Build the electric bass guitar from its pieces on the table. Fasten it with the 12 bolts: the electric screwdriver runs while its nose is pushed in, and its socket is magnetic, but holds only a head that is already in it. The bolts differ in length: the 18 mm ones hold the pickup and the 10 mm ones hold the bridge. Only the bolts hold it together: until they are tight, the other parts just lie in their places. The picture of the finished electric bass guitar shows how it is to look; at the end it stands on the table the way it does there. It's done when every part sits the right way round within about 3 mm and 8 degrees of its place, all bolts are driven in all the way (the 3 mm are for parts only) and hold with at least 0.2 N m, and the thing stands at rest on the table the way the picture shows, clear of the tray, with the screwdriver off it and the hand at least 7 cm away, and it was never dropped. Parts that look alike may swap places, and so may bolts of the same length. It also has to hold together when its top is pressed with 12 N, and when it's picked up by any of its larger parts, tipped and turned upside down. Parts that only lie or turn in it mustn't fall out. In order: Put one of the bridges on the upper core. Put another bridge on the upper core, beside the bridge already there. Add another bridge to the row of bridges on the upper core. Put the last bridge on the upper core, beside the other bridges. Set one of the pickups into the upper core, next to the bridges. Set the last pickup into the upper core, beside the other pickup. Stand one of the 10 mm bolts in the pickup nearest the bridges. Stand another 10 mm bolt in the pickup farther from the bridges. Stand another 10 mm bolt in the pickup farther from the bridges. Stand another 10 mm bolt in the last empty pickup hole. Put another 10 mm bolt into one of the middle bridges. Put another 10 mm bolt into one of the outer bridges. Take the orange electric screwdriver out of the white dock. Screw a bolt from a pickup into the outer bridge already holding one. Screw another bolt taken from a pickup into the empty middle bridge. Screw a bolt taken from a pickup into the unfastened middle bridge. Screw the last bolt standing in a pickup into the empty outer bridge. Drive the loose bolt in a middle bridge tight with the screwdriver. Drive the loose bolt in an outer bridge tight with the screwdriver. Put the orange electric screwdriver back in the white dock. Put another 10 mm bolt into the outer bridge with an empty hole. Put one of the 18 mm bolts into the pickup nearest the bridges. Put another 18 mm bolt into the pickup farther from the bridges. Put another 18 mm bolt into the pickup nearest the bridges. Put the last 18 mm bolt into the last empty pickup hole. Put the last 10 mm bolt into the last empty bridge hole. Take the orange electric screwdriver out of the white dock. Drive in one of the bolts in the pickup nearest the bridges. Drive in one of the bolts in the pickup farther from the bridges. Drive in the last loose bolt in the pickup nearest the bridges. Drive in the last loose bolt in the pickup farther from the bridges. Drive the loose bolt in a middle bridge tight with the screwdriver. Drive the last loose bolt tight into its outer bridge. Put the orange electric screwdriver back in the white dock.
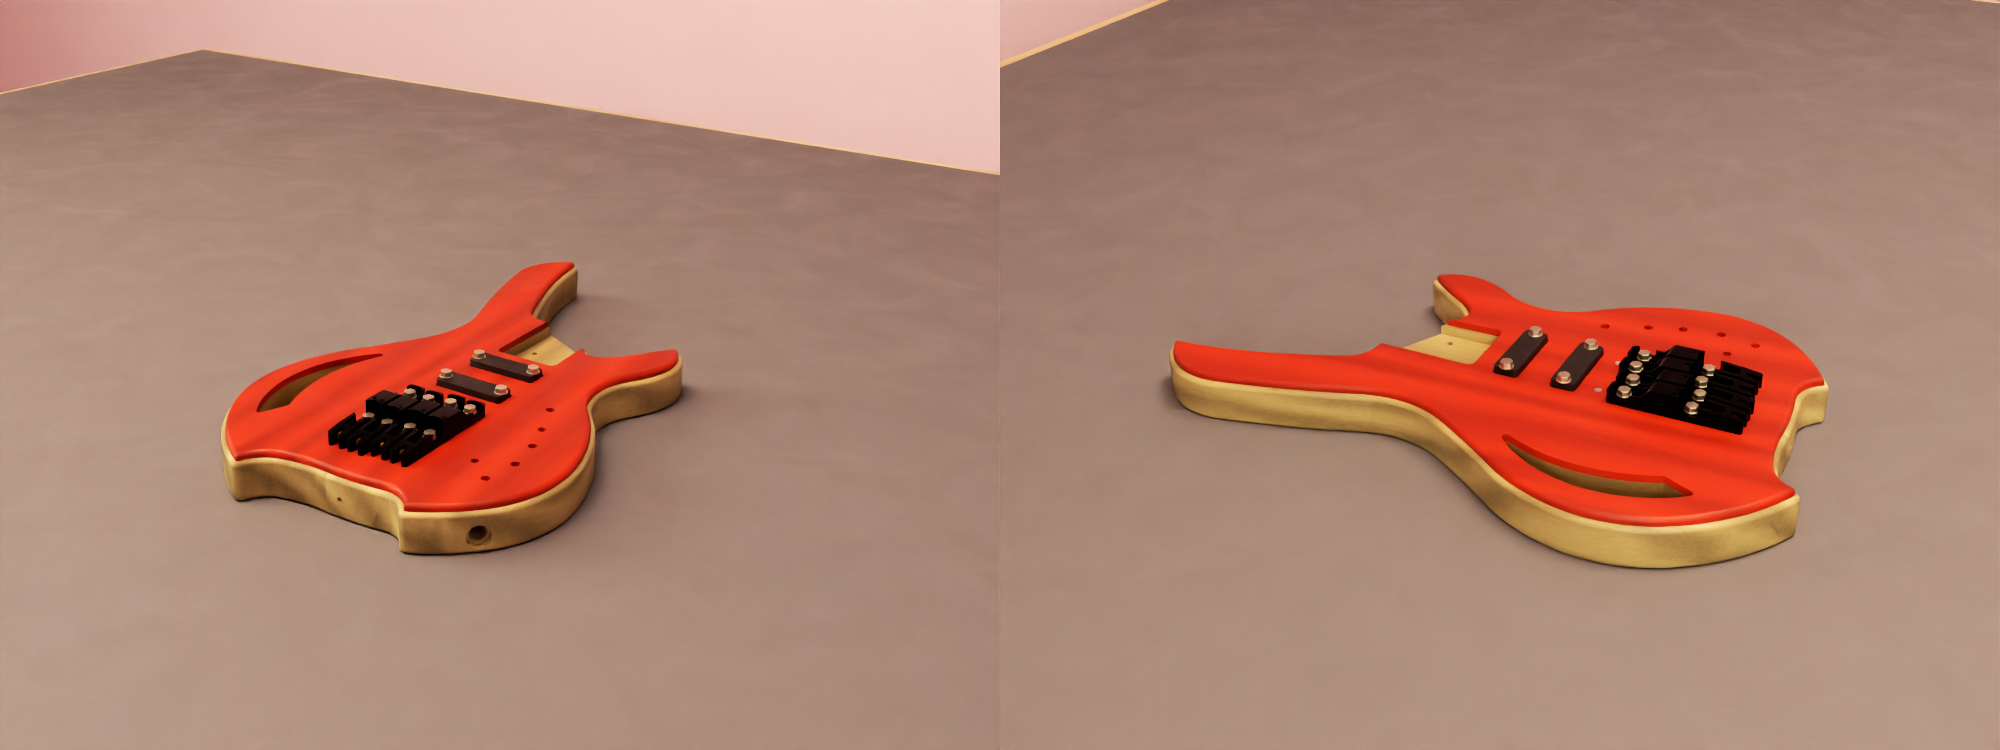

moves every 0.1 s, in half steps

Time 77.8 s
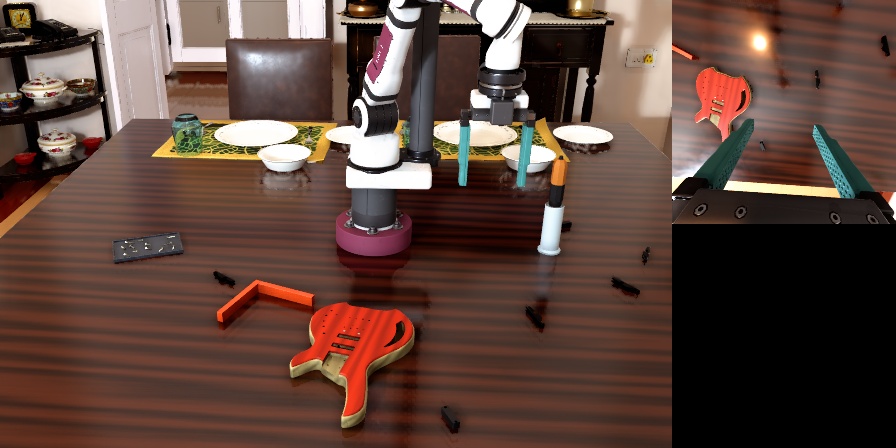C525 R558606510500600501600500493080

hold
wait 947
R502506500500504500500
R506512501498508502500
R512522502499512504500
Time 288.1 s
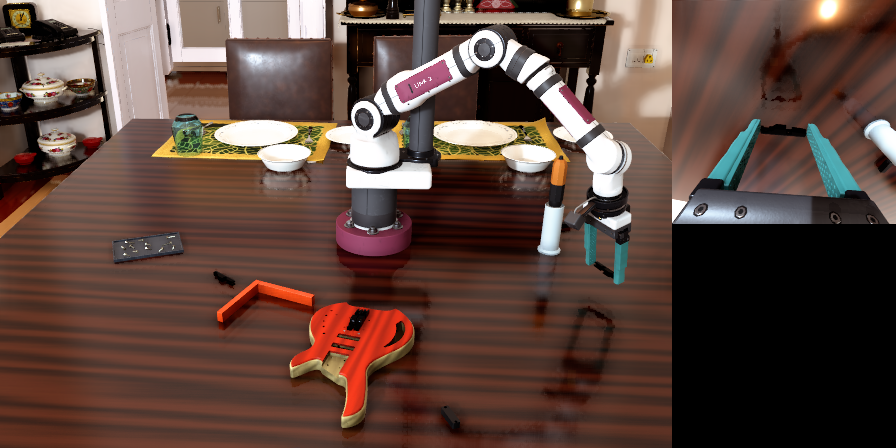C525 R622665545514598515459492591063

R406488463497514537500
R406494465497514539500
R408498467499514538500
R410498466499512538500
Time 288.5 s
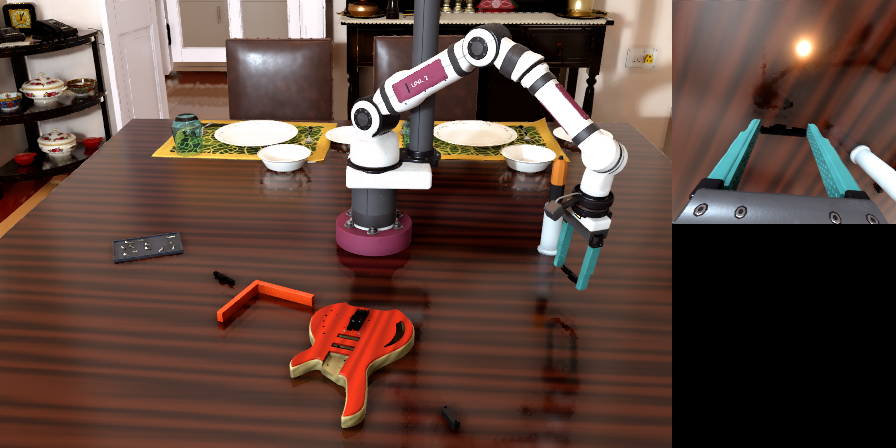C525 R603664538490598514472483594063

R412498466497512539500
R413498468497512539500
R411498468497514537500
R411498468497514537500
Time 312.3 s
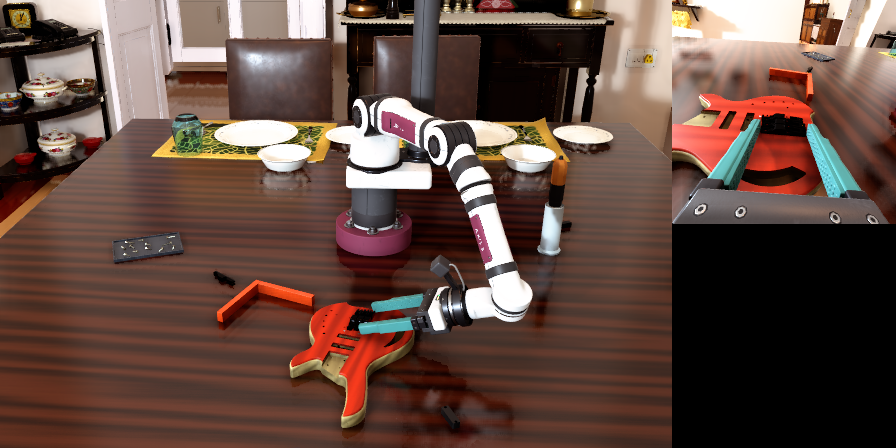C525 R508670512411533532534501594065

hold
hold
hold
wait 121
R500498500
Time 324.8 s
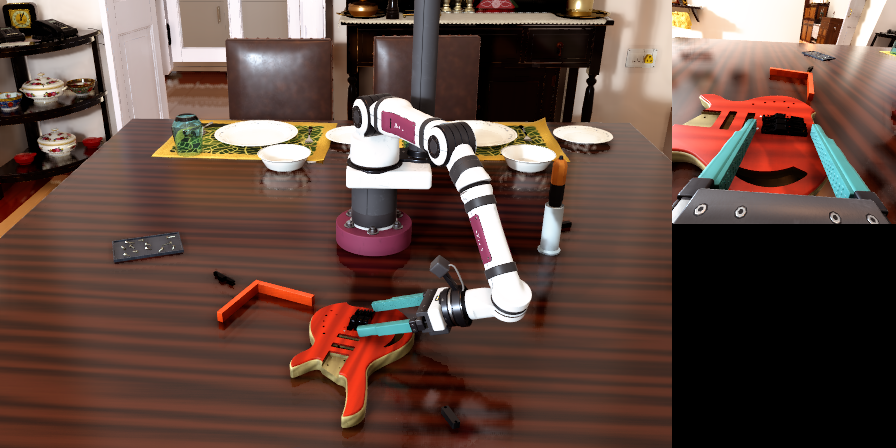C525 R508670512411533532534501594074

R500490500
R500478502
R495468507497506505500
R490460514491512509500
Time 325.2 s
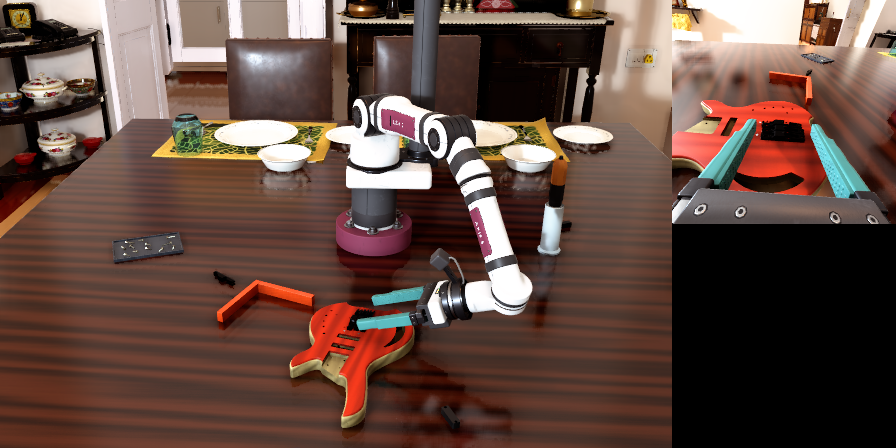C525 R507666512411533533536503593074

R483462523486516516500
R478466527485520520500
R476472530483524523500
R478476531481524523500
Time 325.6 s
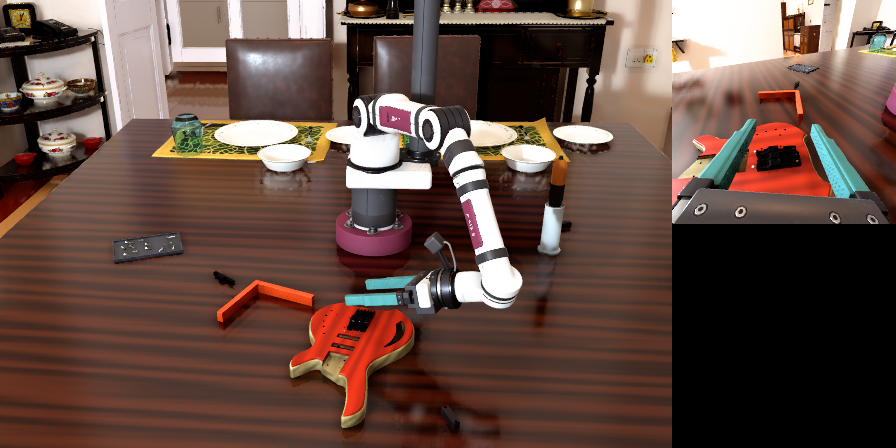C525 R503658518413526542547518586074

R478482533479524523500
R478484533479524525500
R478486531481524525500
R480490533481524525500
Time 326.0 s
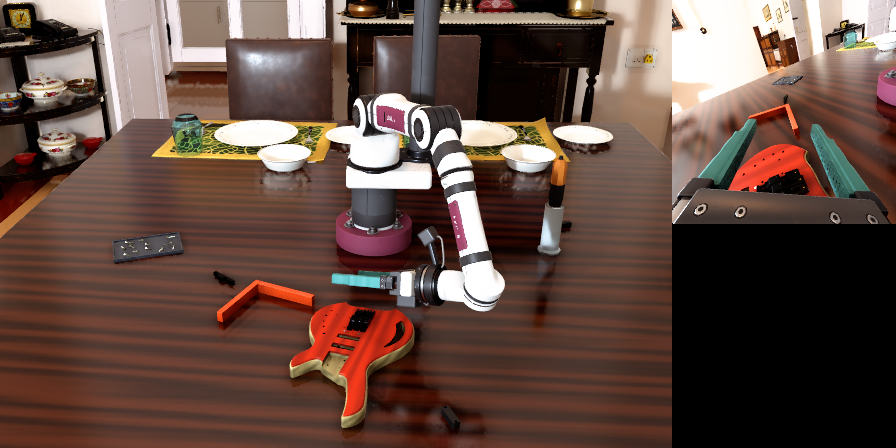C525 R499655524417518553555539573074

R480492531481526523500
R480492531481526523500
R480492531481524523500
R482494531481524525500
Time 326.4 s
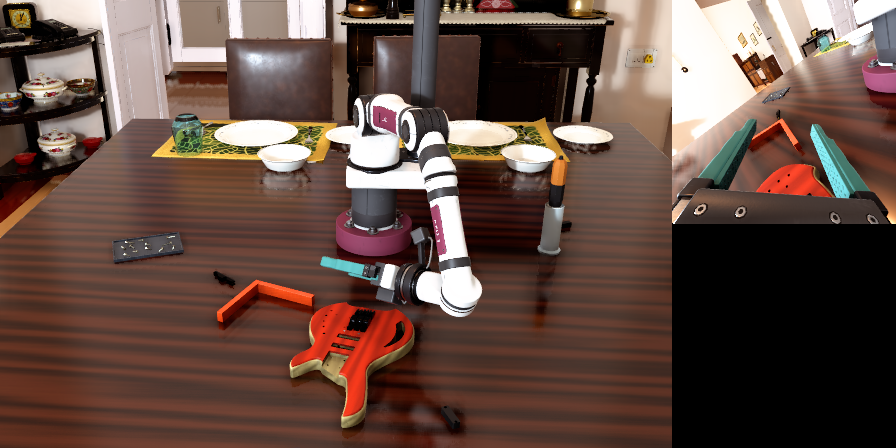C525 R495653530424513564559556558074

R484496529481526525500
R484498527481526523500
R482498527483524523500
R482496527483526525500
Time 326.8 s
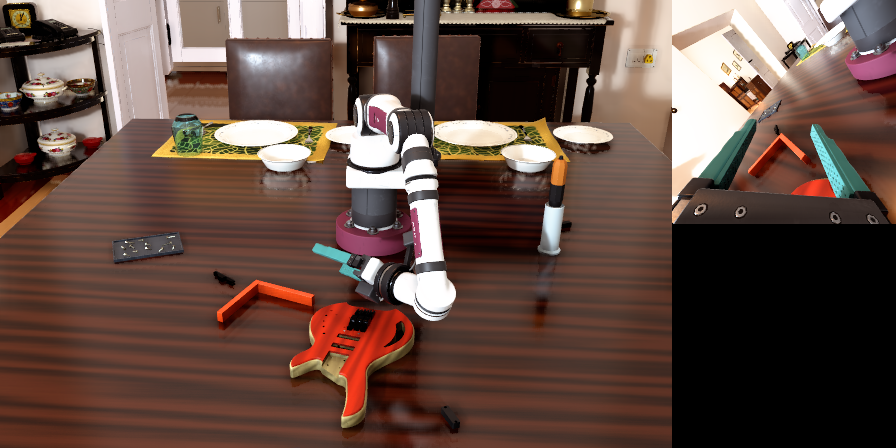C525 R491652537436510576555575536074

R484498527483526525500
R484500527483526523500
R483500525483526523500
R485500522483526525500
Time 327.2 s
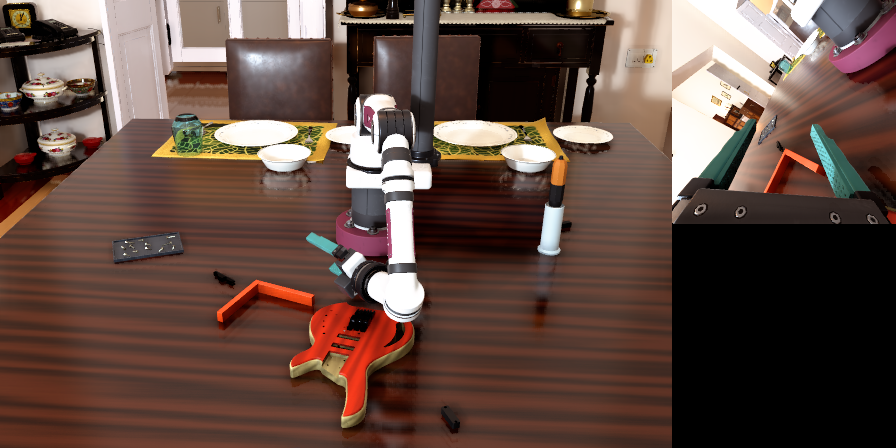C525 R487652542450510586546587517074

R485502522485526524500
R483502523487526524500
R483500521487526524500
R484500518485526524500
